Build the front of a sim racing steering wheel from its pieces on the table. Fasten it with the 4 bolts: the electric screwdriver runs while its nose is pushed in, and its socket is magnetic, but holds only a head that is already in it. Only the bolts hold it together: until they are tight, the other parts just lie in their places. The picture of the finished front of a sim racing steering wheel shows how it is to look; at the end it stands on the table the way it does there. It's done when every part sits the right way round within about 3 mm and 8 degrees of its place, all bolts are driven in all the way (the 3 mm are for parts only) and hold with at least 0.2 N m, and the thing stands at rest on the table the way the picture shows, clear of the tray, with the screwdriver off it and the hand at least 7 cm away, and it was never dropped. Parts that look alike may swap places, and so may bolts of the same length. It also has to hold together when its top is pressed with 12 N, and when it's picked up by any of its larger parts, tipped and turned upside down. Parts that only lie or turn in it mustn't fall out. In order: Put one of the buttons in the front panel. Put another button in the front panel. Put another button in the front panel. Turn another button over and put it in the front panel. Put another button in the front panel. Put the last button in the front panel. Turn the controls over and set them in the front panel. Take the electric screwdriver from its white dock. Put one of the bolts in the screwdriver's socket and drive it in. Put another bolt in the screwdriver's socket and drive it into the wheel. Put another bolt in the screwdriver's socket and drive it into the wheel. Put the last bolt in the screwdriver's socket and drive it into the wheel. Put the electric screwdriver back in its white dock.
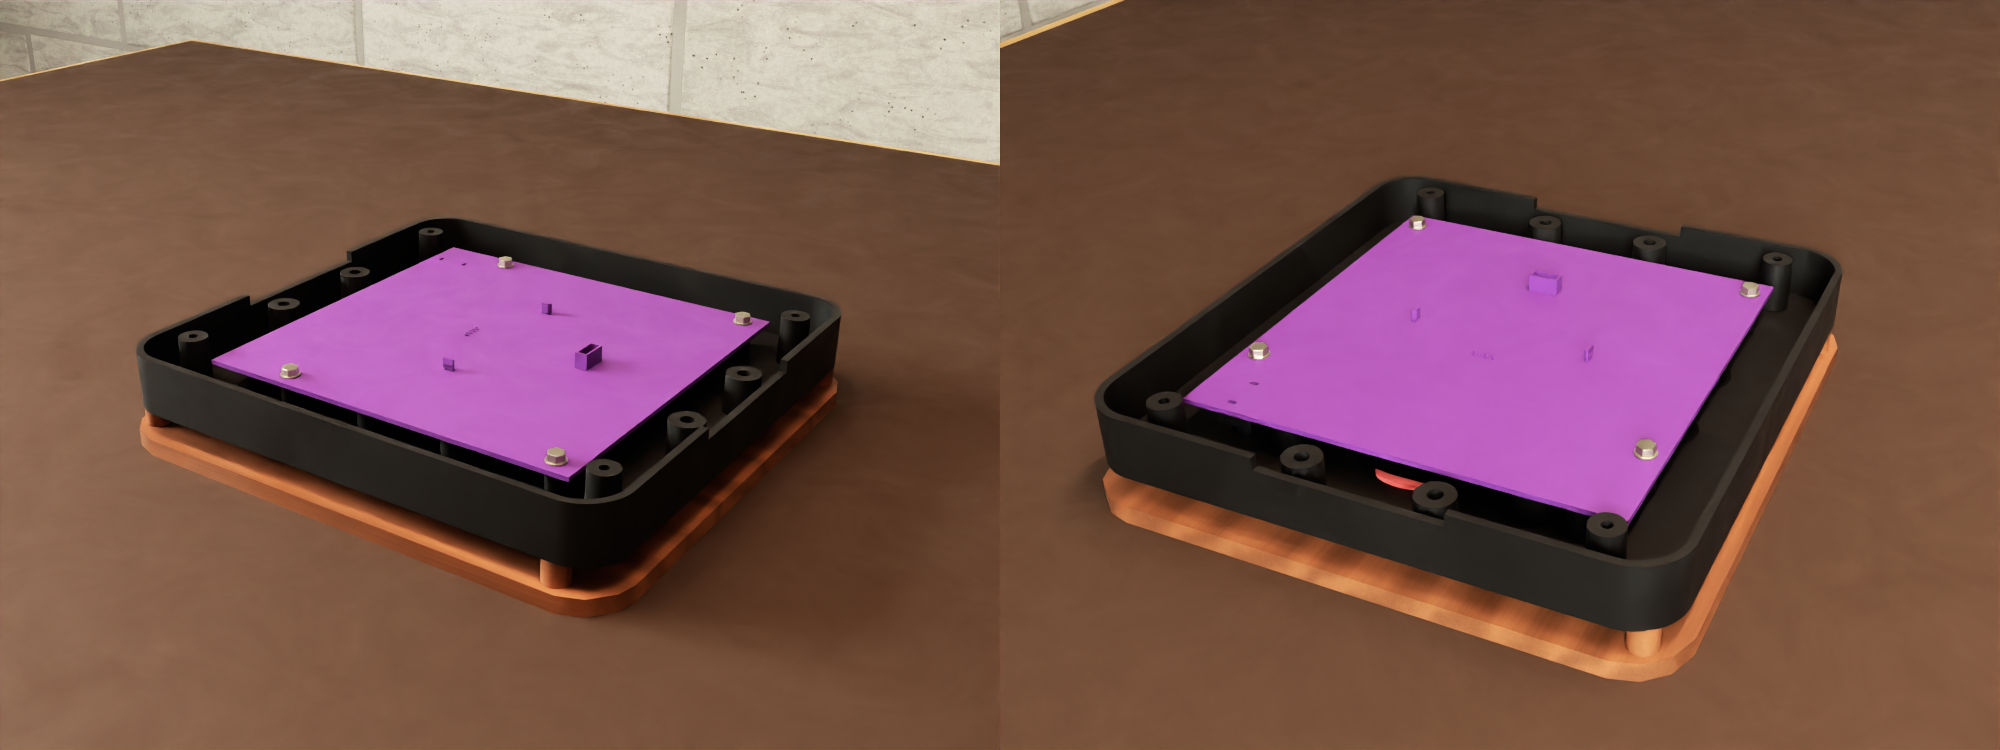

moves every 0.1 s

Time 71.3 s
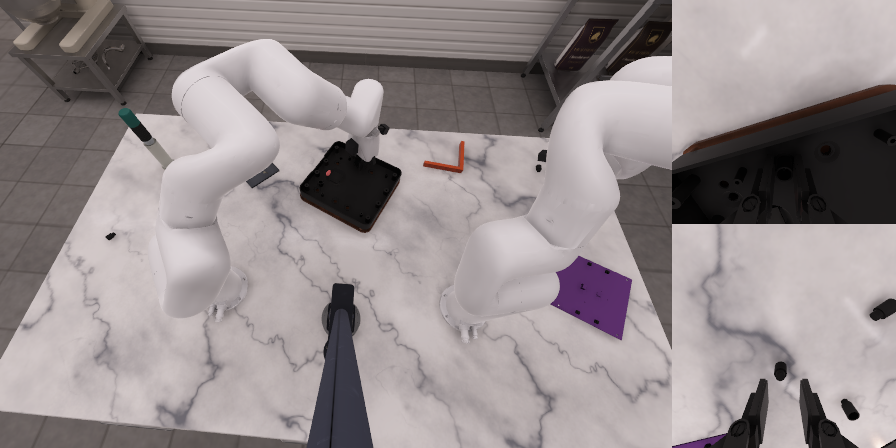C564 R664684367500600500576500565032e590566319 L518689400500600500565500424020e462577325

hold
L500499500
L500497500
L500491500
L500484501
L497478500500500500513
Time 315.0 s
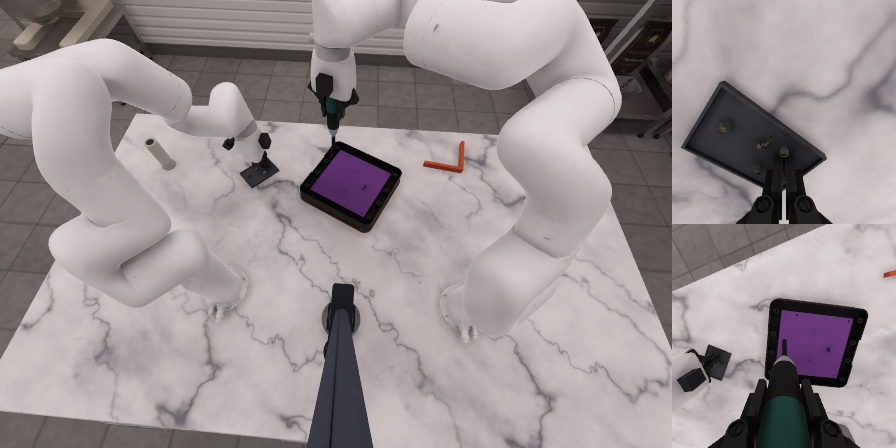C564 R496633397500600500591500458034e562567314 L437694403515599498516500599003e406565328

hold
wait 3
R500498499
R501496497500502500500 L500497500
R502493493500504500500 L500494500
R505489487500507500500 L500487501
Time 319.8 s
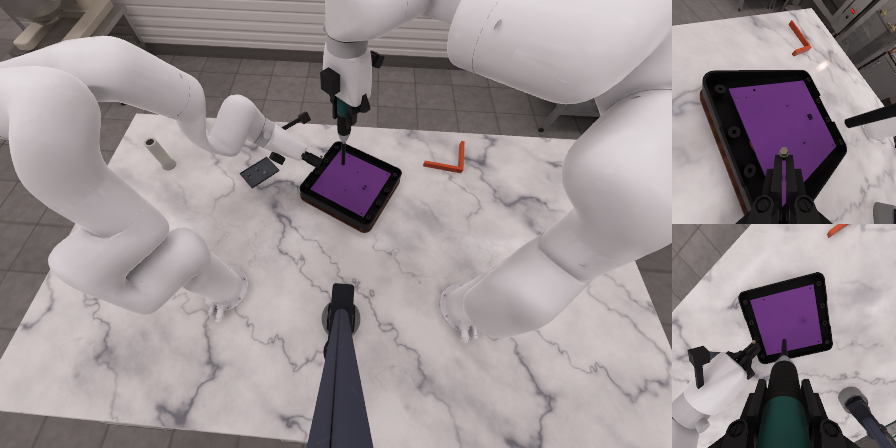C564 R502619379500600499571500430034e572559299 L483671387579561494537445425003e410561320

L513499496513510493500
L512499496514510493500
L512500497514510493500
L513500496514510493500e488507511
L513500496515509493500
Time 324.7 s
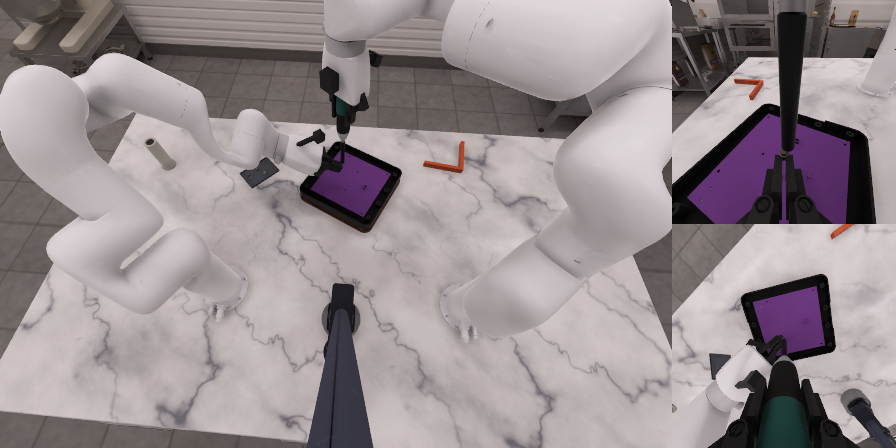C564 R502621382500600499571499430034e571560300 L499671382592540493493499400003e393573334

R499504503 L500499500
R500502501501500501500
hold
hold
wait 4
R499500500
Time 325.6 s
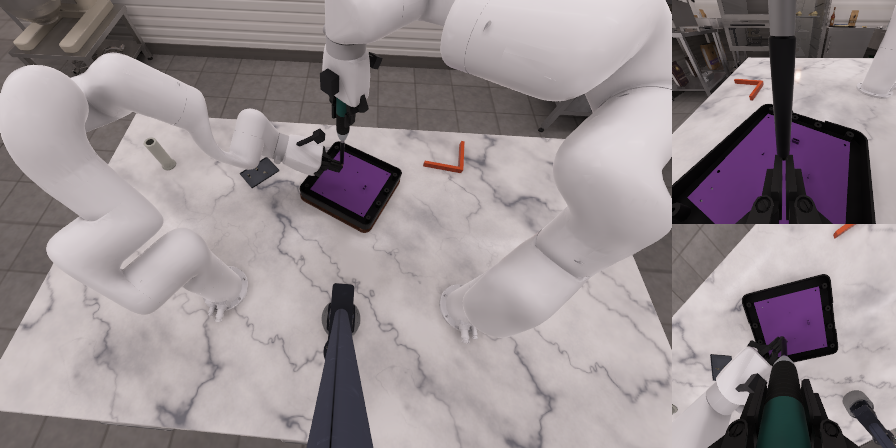C564 R502622382499600500571500430034e571560301 L499670382592540493493499400003e393573334

R499501500500499500500
R500501500500497500500
R500502500500494500500
R500502500500491500500
R500501500500488500500
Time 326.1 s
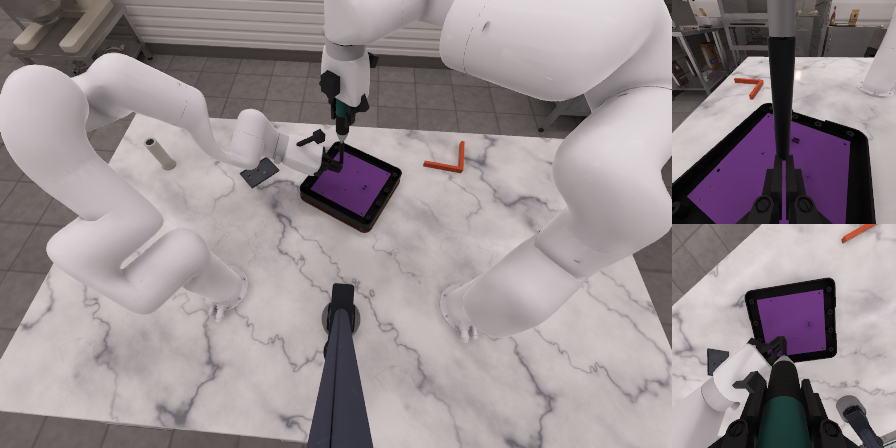C564 R501622382499600500578500438034e571560301 L498671382591540493493499400003e393573334

R500501500500485500500
R500501500500483500500
R500501500500483500500
R500500500500483500500
R500500500500482500500
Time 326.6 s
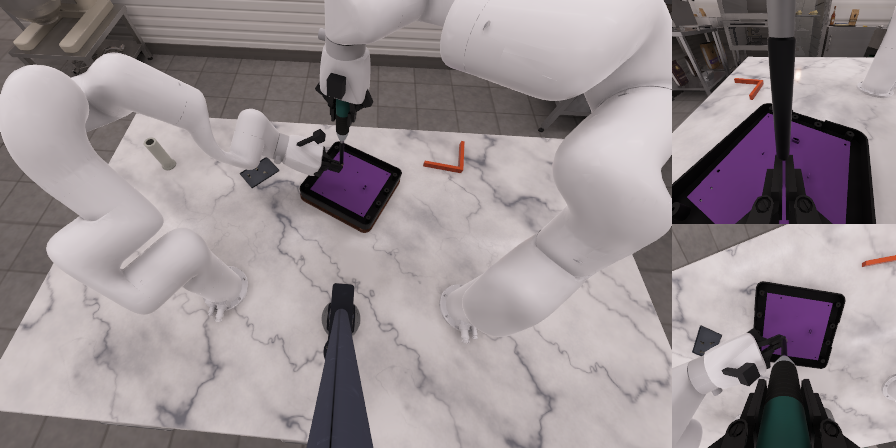C564 R502622382499600500593501464034e571560301 L499671382591540493493499400003e393573334

R500501499500482500500
R500501499500482500500
R500500499500483500500
R500500500500483500500
R500500500500483500500
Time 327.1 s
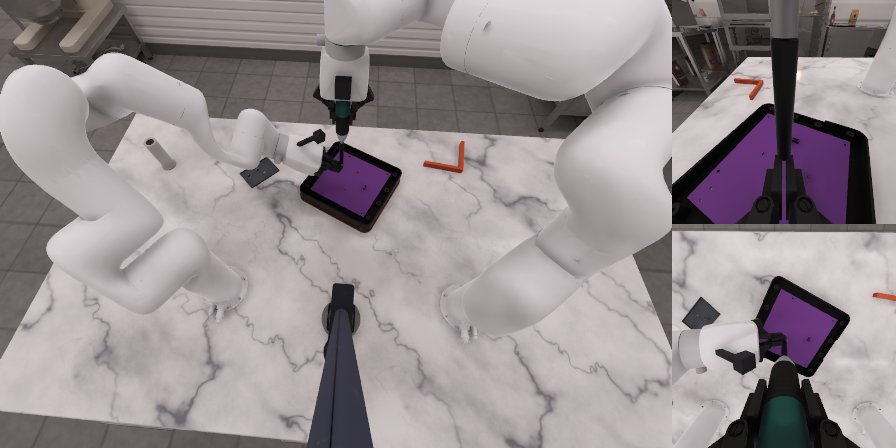C564 R501622382499600500600501496034e571560301 L499670382591540493493499400003e393573334

R500500500500483500500
R500499500500482500500
R499500500500482500500
R499500500500483500500
R500500500501483500500
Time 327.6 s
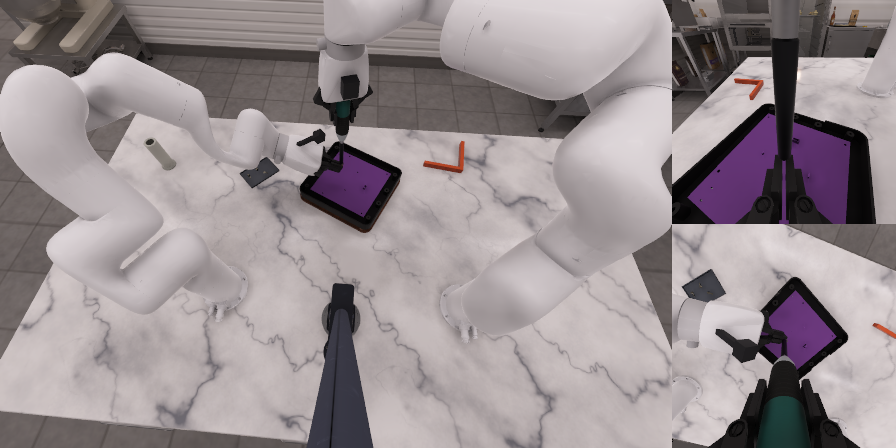C564 R501622382499600499596501528034e571560301 L499670382591540493493499400003e393573334

R500500500501482500500
R500500500500483500500
R500500500500483500500
R500500500500483500500
R500500500500484500500
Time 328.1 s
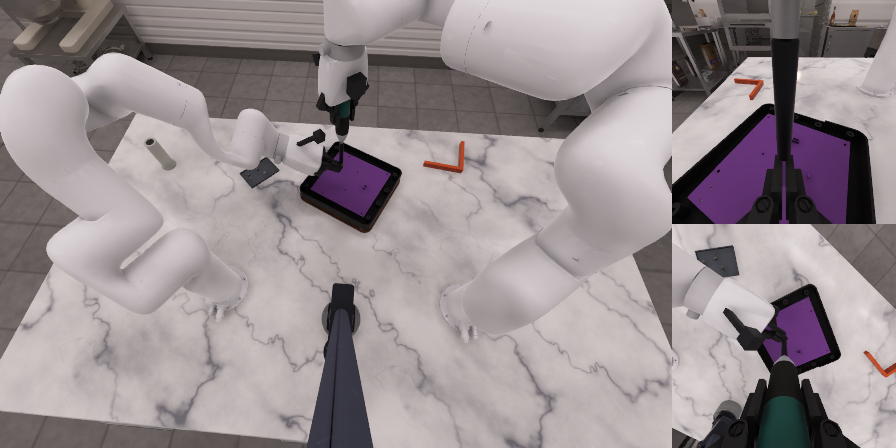C564 R501622382499600500582501557034e571560301 L499670382591540493493499400003e393573334

R500500500500486500500
R500500499500489500500
R500500499500493500500
R500500500500496500500
hold
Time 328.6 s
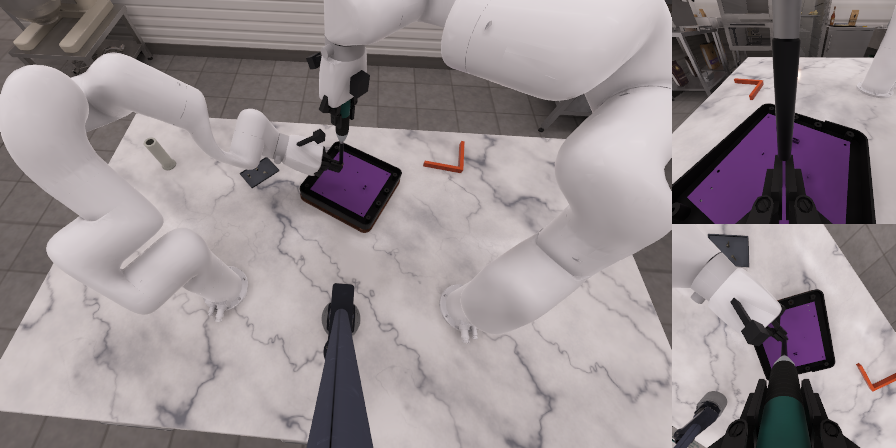C564 R501622382499600500573501569034e571560301 L499670382591540493493499400003e393573334

R500500500
hold
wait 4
R500500500500501500500
R500500500500503500500
R500500500500505500500
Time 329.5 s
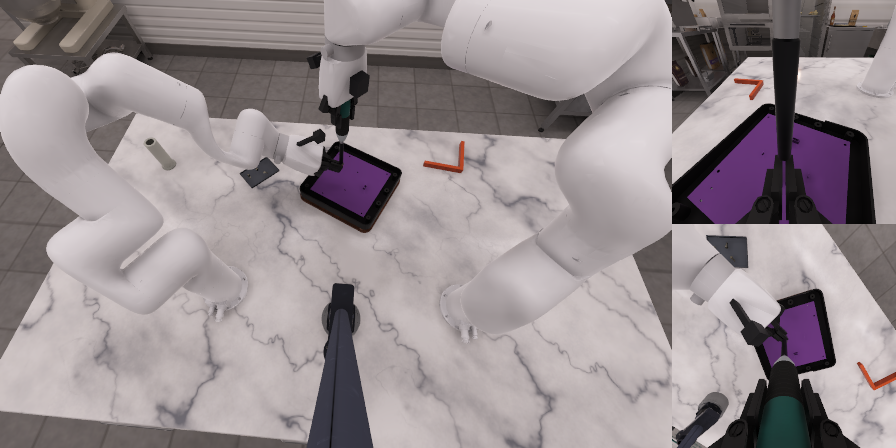C564 R501622382499600500575501567034e571560301 L499670382591540493492499400003e393573334

R500500501500508500500
R500499501500512500500
R500499501500516500500
R500500500500517500500
R500500500500517500500
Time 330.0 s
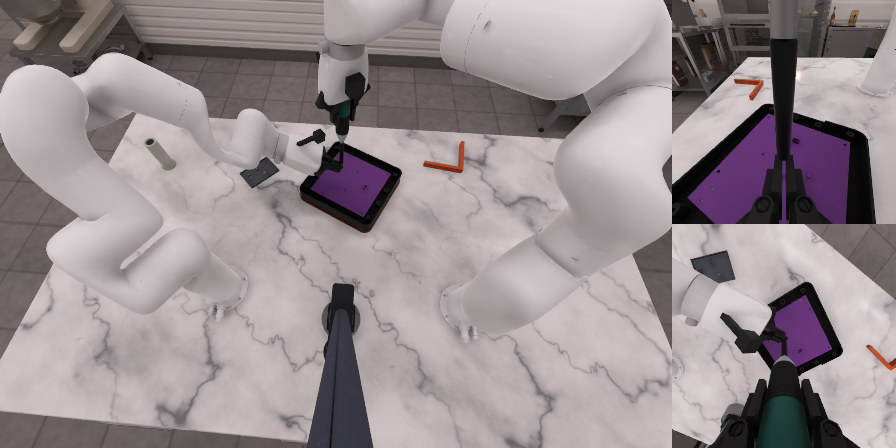C564 R501622382499600500589501545034e571560301 L499670382591540493493499400003e393573334

R501500500500517500500
R501500500500517500500
R501500500500518500500
R500500500500518500500
R501500500500517500500
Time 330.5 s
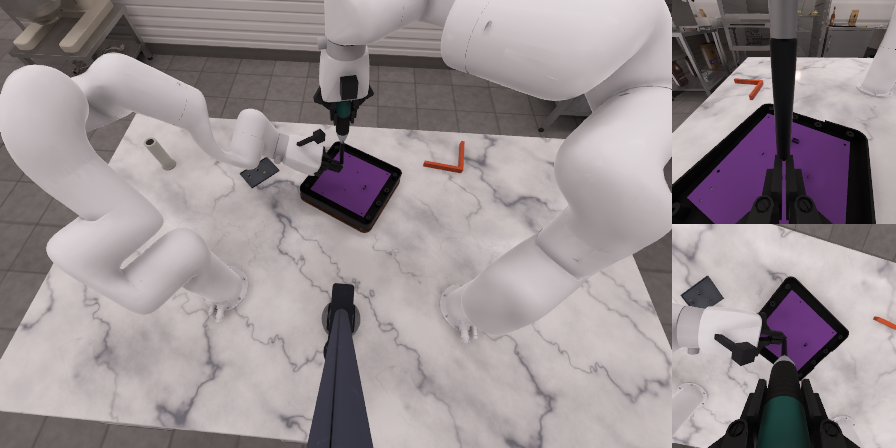C564 R502622382499600500599501514034e571560301 L499670382591540493493499400003e393573334

R501500501500517500500
R500500501500517500500
R500500501500517500500
R500501500500517500500
R500500500500518500500
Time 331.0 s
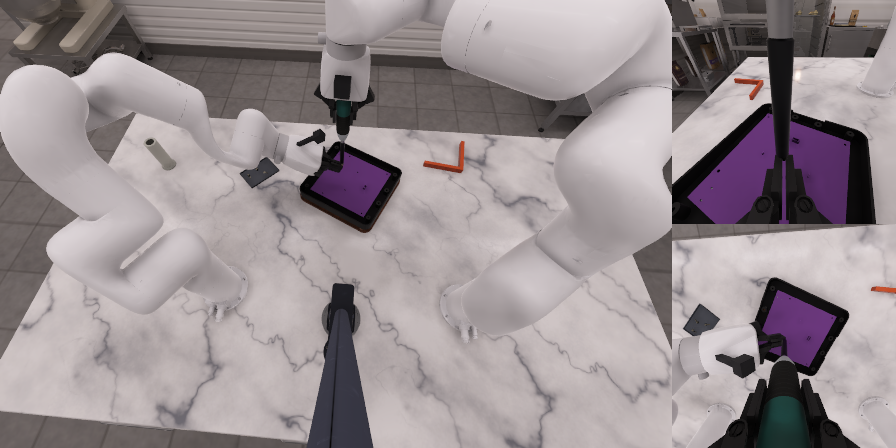C564 R502622382499600500598501483034e571560301 L499671382591540493493499400003e393573334

R499500500500518500500
R499500500500517500500
R500501500500517500500
R500501500500517500500
R500500500500518500500
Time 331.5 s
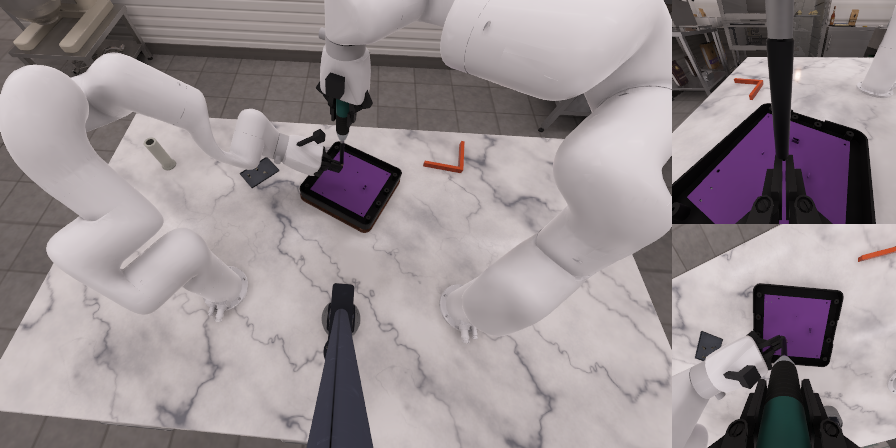C564 R502622382499600500588500452034e571560301 L499671382591540493492499400003e393573334

R500500500500518500500
R501500500500516500500
R501500499500514500500 L500499500500500499500
R501501499500511500500
R500501500500507500500
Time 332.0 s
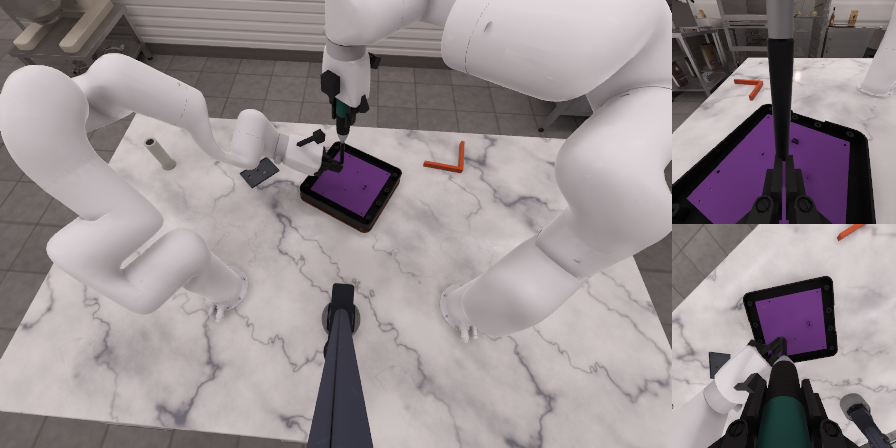C564 R502622382499600500573501432034e571560300 L499670382592539493492500400003e393573334

R500500500500504500500
R500500500
hold
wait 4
Le503498500
R500499500
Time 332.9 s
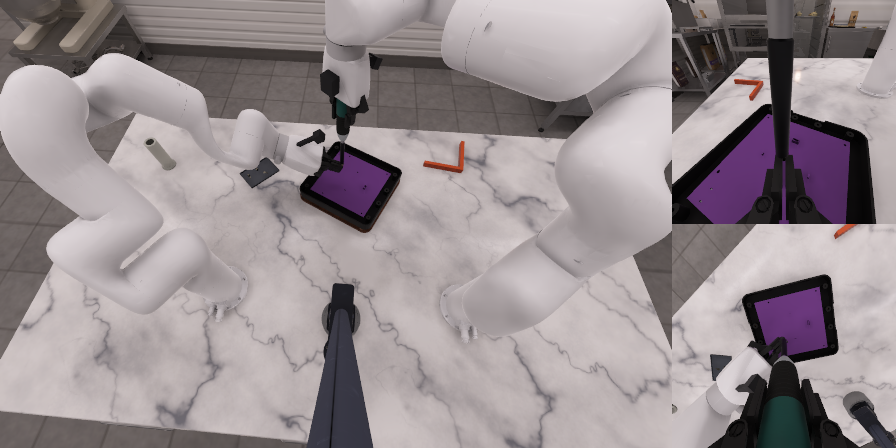C564 R502622382499600500572501430034e571560300 L499670382592539493492500400003e393573334

R500497500
R500494499
R500492497500501500500
R500491496 L499501500
R500493495500500501500
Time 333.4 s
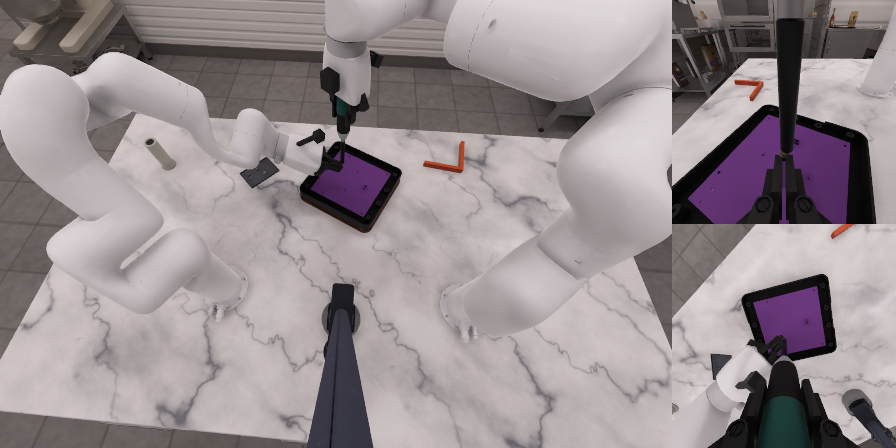C564 R502620381499600500571500429034e571560300 L499670382592539493492500400003e394572334

R500495495
hold
hold
hold
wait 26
R500500501
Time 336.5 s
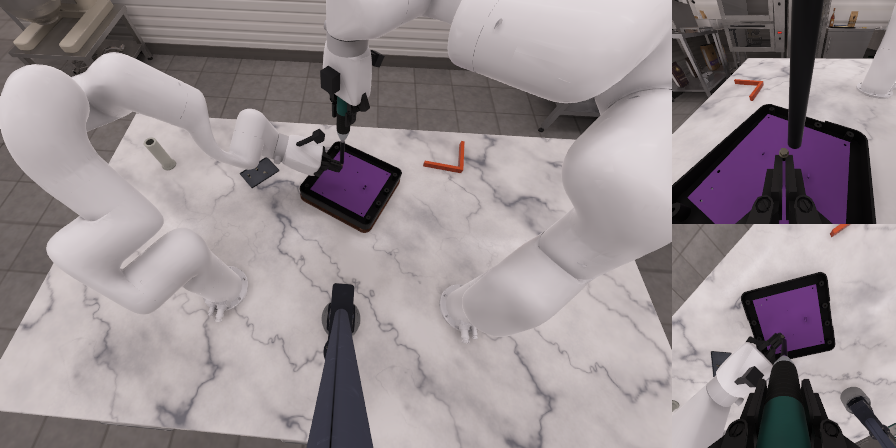C564 R502619380499600500571501430034e572559299 L498670382592539493492500400003e394572334

R501502503
R501504505
R502505505
R501505504
R501504502
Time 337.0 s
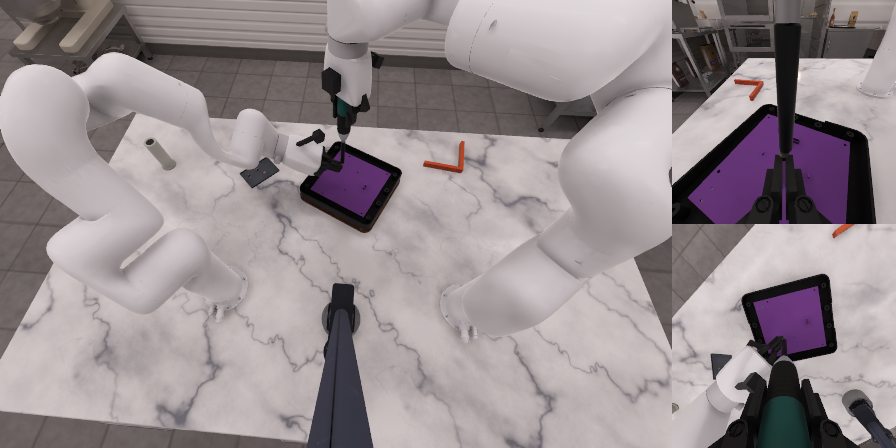C564 R502621382499600500571501430034e572560300 L498670382592539493492500400003e394572334

R500503501
hold
hold
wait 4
R500500500
R500501500500499500500
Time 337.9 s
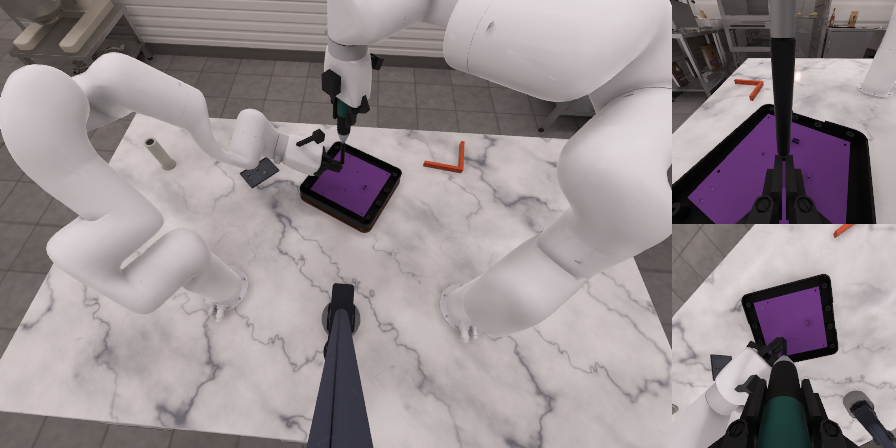C564 R502622382499600500571501430034e572560300 L498670382592539493493500400003e394572334

R500501500500497500500
R500502500500495500500
R500502500500492500500
R500501500500488500500
R500501500500484500500
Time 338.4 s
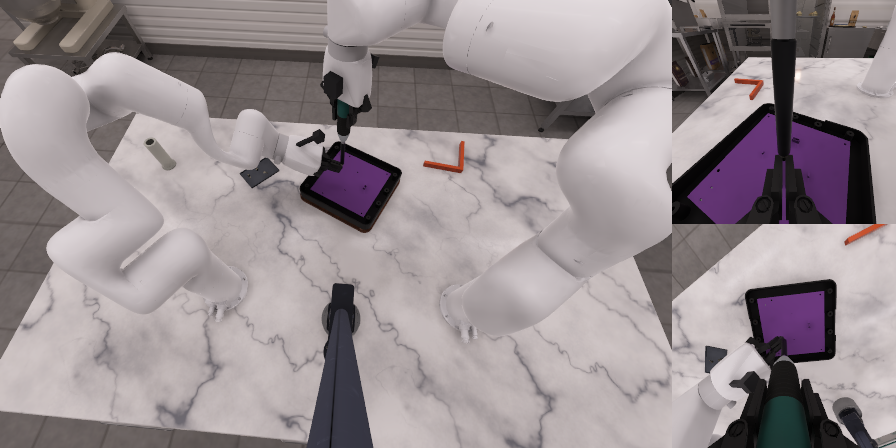C564 R502623382499600500581501442034e572560300 L498671382592540493493499400003e394572334

R500501501500483500500
R500501501500483500500
R500500500501483500500
R500500500501483500500
R500500500501482500500
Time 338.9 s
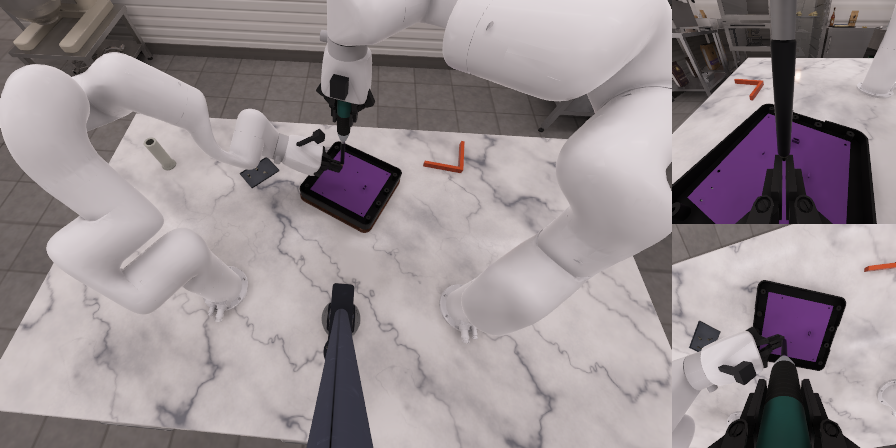C564 R502623382499600500595501470034e572560300 L498671382592539493493500400003e394572334

R500500501500482500500
R500500501500483500500
R499500501501483500500
R500499500501482500500
R500499500501482500500
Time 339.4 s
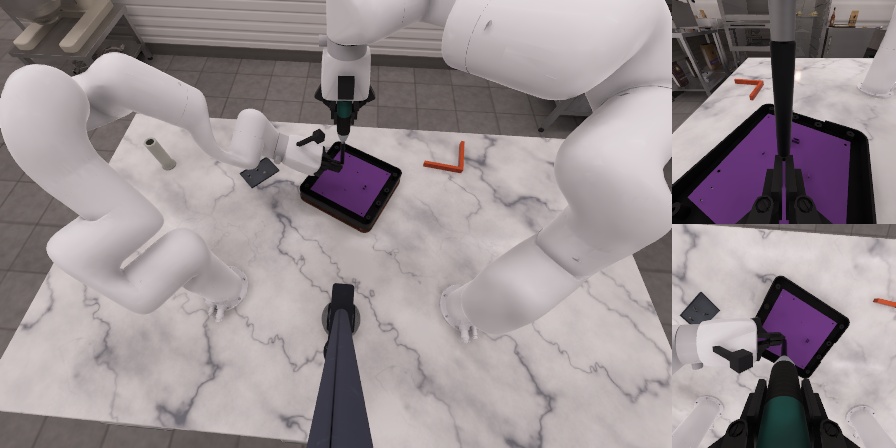C564 R502623382499600499600501503034e571560301 L499670382592539493492500400003e394572334

R500499501500483501500
R500499501500483500500
R499498501500482500500
R499499500501483500500
R499500500501483501500
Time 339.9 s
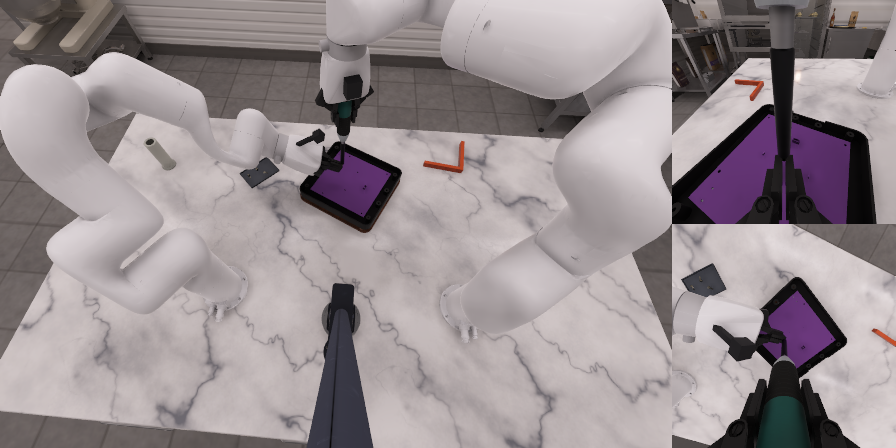C564 R502623383499600499594501534034e571560302 L498670382592539493493500400003e394572334

R500500500501482501500
R499500501500482500500
R499501501500483500500
R500501500501484500500
R500501500501486501500
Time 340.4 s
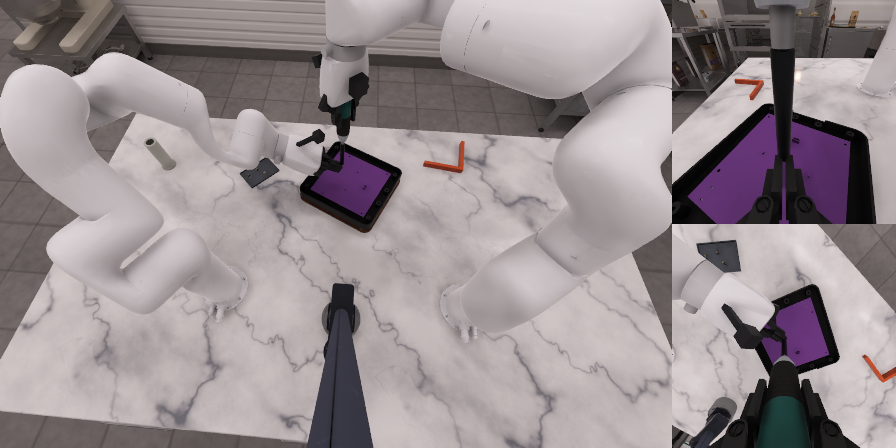C564 R502623382499600499579501561034e571560302 L498671382592539493493499400003e394572334

R500501500501489500500
R500501501500492500500
R500501500501496500500
hold
R500500500
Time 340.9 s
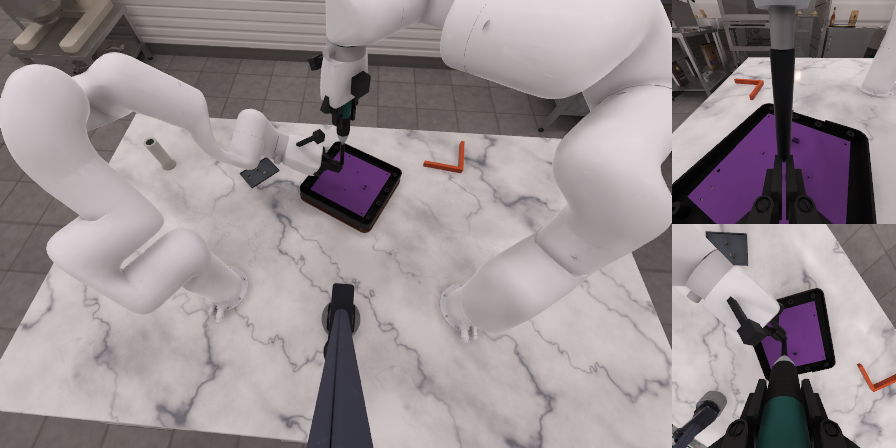C564 R502624383499600498573502568034e571560302 L498671382592540493493499400003e394572334

hold
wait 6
L500500500500501500514
L500500500500501500504
L499499500
L496498500
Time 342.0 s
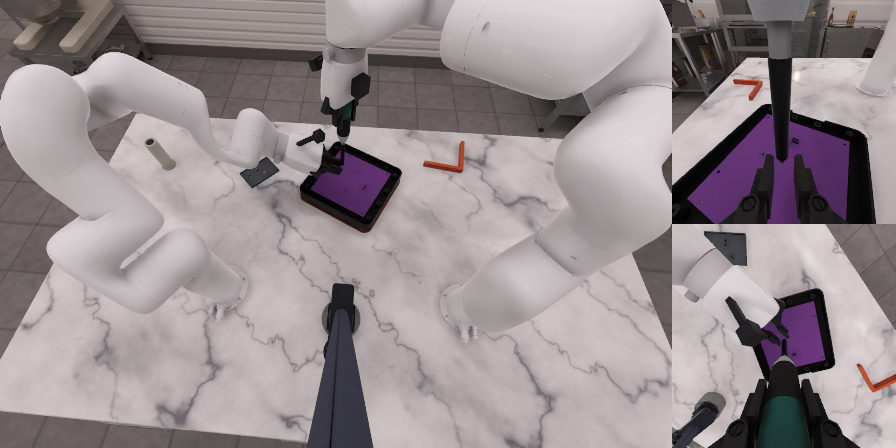C564 R502624383500600499573501568034e571560302 L498670382592539492492500400017e394572334

R499498500 L491496500
L485494501
L478491502501500500500
L471489503502500501500
R500498498 L468489504503501503500e511483471
